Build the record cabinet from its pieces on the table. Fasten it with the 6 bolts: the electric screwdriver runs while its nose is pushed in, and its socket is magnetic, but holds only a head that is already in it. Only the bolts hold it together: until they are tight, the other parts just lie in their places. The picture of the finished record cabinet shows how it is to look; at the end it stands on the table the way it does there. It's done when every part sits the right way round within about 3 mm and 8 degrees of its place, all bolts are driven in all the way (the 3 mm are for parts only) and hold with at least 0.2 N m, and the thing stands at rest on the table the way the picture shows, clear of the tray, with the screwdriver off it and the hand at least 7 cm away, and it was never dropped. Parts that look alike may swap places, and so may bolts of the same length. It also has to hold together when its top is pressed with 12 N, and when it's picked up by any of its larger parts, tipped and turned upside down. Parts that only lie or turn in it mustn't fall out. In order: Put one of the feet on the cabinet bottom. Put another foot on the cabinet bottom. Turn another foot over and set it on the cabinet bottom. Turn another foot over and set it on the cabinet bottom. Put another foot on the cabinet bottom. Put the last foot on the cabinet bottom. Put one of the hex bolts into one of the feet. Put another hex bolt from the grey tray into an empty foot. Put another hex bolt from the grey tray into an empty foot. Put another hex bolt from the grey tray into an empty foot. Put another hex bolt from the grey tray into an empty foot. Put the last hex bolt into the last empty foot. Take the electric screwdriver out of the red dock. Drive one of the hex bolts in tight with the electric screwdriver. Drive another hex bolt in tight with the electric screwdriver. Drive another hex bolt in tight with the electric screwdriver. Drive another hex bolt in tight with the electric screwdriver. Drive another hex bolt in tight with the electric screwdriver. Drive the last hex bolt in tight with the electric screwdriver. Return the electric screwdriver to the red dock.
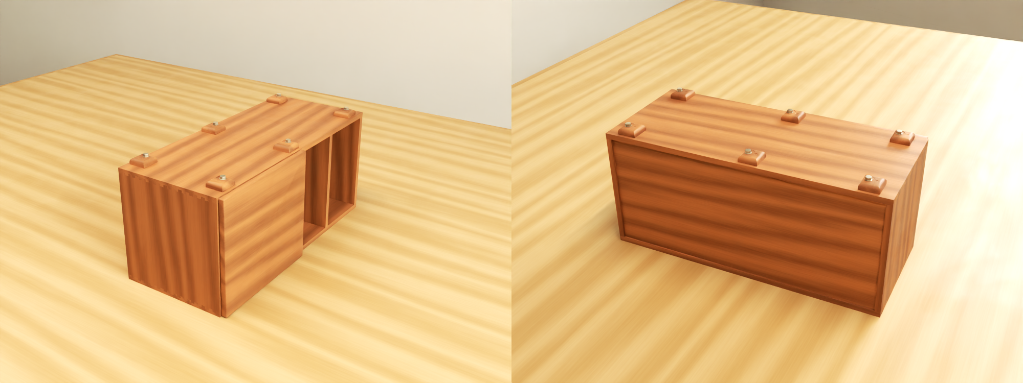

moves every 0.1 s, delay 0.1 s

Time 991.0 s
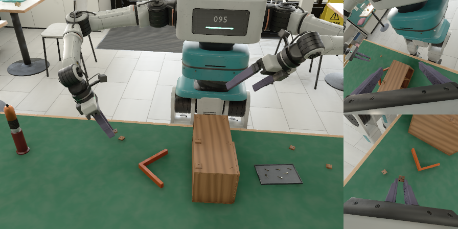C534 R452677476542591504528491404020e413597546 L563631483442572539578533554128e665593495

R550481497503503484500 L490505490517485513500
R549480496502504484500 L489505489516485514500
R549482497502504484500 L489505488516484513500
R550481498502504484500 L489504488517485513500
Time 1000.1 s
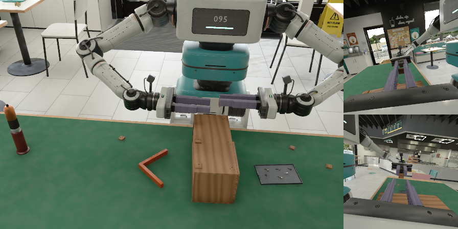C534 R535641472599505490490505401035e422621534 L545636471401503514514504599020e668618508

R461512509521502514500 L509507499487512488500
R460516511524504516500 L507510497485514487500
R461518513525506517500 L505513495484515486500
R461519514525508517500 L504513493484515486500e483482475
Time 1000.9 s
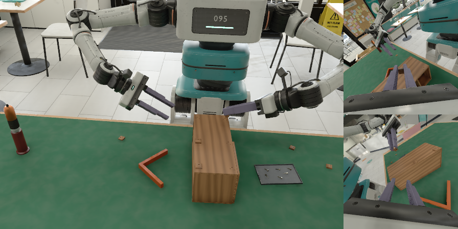C534 R501657482582556493456555429040e412597551 L550645466423551539558530575020e659605492

R461523516521516518500 L501514493483514485500
R461524516519517518500 L502513492484515486500
R463524517518518518500 L502513493484515486500
R463523516517520518500 L502513493483514486500
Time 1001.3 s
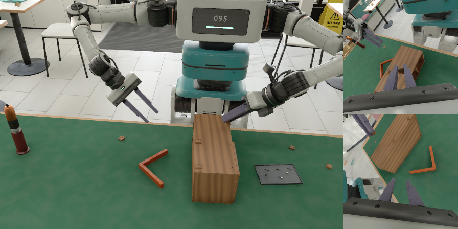C534 R484668488562578495427556461040e411593558 L550651463446575538580531552020e649598483

R463524515515521518500 L502513493483514486500
R464526515513521519500 L502512492484515486500
R465528515512522519500 L502512492484515486500
R467530514510523519500 L502512492483515487500e476482491
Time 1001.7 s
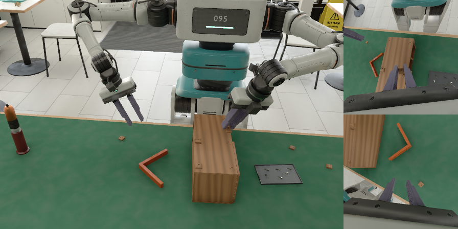C534 R467679495537593498407537498040e411591563 L551656460472592526594522525020e639591477

R471530512508523519500e500506494 L502512492484514487500
R478527508506522518500 L502512493485513487500e477487494
R485522505504520515500 L503511495487512489500
R492515502502514512500 L502507496490509492500
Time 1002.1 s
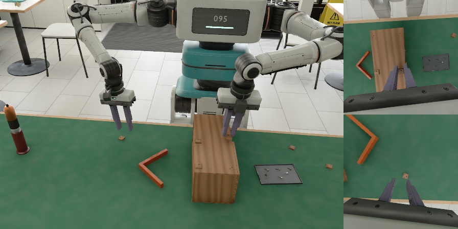C534 R455692500510599500406510533040e411594560 L551661457495600507600505501020e628585474

R497511502501509508500 L501506499494505495500
R499508501
R499506501
hold
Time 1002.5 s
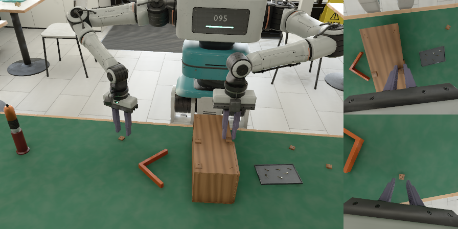C534 R453696500501600501410500544040e412596555 L552663456502600499600498495020e624583473

hold
hold
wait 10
L500503499
L500506498
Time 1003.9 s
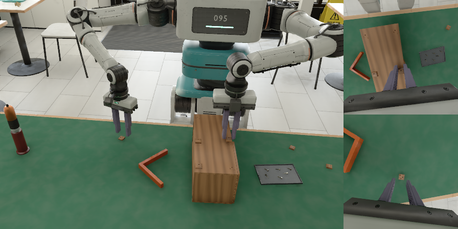C534 R453697500501600501410500544040e412597555 L552663456501600500600499495020e624583473

L500506498
L500504499
L499502500
L499502499
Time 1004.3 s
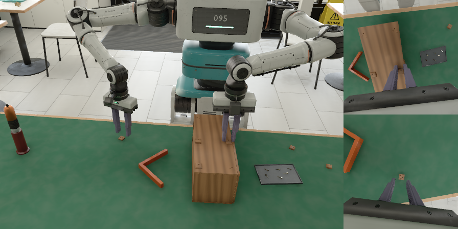C534 R453697500501600501410500544040e412597555 L552665456501600500600499495020e624584473

L500501499
L501501500
hold
L501501501
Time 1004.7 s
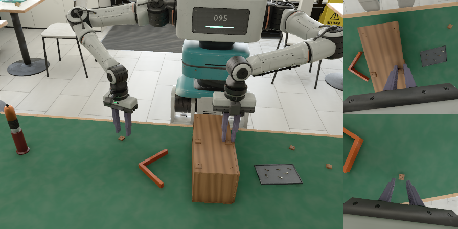C534 R453697500501600501410500544040e412597555 L552665456501600500600499495020e624584473

L500501501
hold
L499500501
L498501501
L499501500
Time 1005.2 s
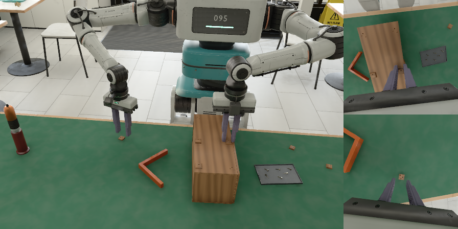C534 R453697500501600501410500544040e412597555 L552665456501600499600499495020e624584473

L499501499
L500501499
L501501500
hold
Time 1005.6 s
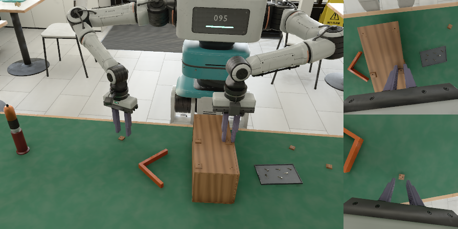C534 R453697500501600501410500544040e412597555 L552665456501600500600498495020e623585473

L501502501
hold
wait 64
R500501499500500500488
R500504499
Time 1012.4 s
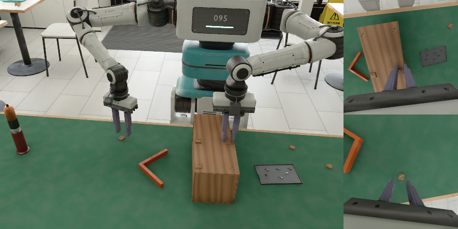C534 R453697500501600501410500544040e412597555 L552665456501600499600499495020e624585473

R499507500
R499507500
R500505499
R500504499
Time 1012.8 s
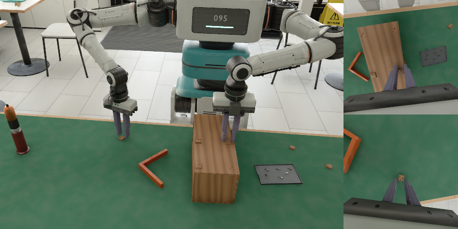C534 R453699500501600501410501544028e412597554 L552665456501600499600499495020e624585473

R500504500
R500503500
R500503500
R500503500
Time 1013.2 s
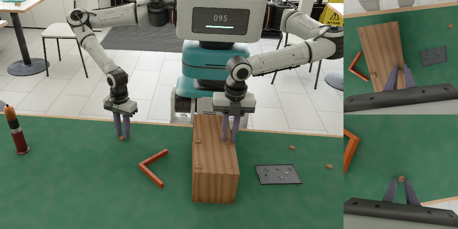C534 R453701500501600501410500544028e412598554 L552665456501600499600499495020e624585473

R500503500
R500503500
hold
hold
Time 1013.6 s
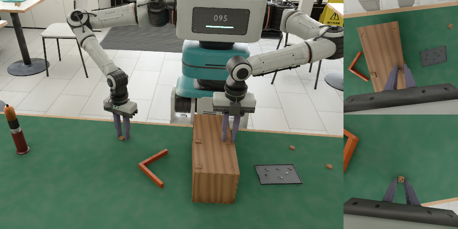C534 R453702500501600501410500544028e412599553 L552665456501600499600499495020e624585473

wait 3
R500501500500500500497
hold
hold
R500501500500500500508
R500501500500500500497
hold
